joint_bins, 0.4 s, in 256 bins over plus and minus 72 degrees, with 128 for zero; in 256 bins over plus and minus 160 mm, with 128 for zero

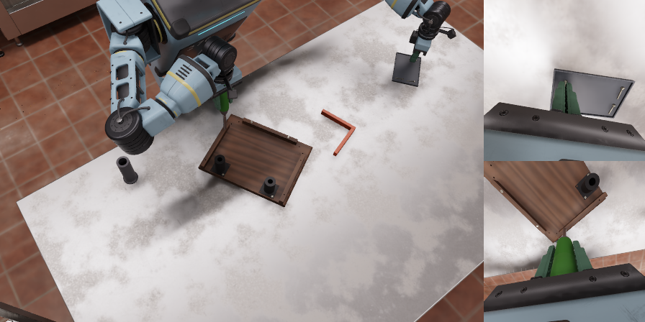R joints 119 34 -74 135 -83 101 -78, 336 -113 943, 2 1 -100, -1 -100 -1, 33. L joints 90 71 -65 57 -96 82 18, 481 668 776, 0 0 -100, 55 -83 1, 2. Torso joints 356. Base. Camera 986 -524 1961, -39 29 -88, 59 81 1

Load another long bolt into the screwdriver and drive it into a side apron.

144 128 128 124 145 126 127 0 126 128 130 128 128 128 128 1 130 128 128 128
